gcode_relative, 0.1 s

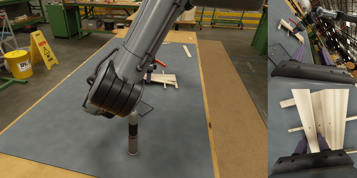R 405 -270 36, 0 1 -100, 47 -88 0, 38. L 298 58 189, 0 -100 0, -71 0 71, 52. Base. Camera -86 663 626, 46 -70 -54, -83 -55 1

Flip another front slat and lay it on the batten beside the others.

T1 G91 G1 X0.3 Y-0.4 Z2.0 A0.0 B0.0 C0.0 S45.5
